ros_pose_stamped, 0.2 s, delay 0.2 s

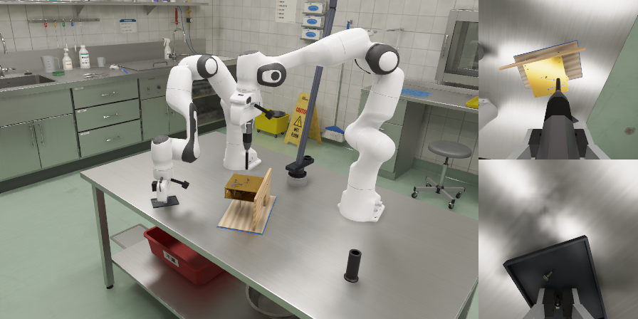R 588 -299 16, -1 4 -100, 71 70 3, 8. L 431 31 393, -1 1 -100, 97 26 -1, 33. Camera 1508 967 858, -68 -62 -39, -68 73 3
right_pose: {position: {x: 0.5877, y: -0.2989, z: 0.0156}, orientation: {x: -0.388, y: -0.922, z: -0.019, w: 0.012}}
right_gripper: {position: 0.0085}
left_pose: {position: {x: 0.4307, y: 0.0313, z: 0.3935}, orientation: {x: -0.610, y: -0.793, z: -0.001, w: 0.007}}
left_gripper: {position: 0.0326}

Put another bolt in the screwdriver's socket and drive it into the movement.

right_pose: {position: {x: 0.5885, y: -0.2992, z: 0.0156}, orientation: {x: -0.387, y: -0.922, z: -0.019, w: 0.011}}
right_gripper: {position: 0.0077}
left_pose: {position: {x: 0.4307, y: 0.0313, z: 0.3945}, orientation: {x: -0.610, y: -0.792, z: -0.001, w: 0.007}}
left_gripper: {position: 0.0000}
